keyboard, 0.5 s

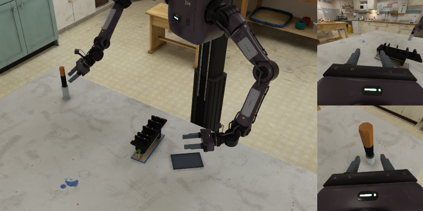R -494 1190 1812, -74 64 -18, -23 0 97, 62. L 138 1164 1248, -100 8 -6, -5 6 100, 60. Base. Camera 1332, 1 61 79, 100 -1 0

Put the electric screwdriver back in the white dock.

R> d5 r3 w1
